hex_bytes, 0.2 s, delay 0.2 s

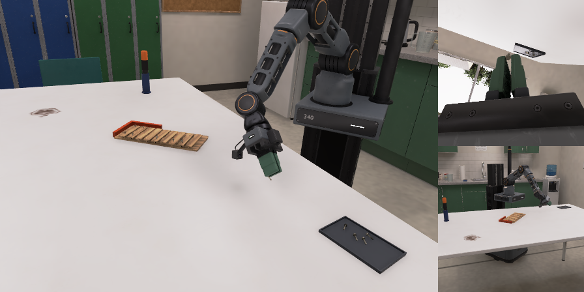R 148 392 736, 27 63 -73, 65 43 62, 6. Base. Camera 469, 1 41 91, 100 -3 0

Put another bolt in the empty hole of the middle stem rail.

96489467F7408315FFFFD800800800
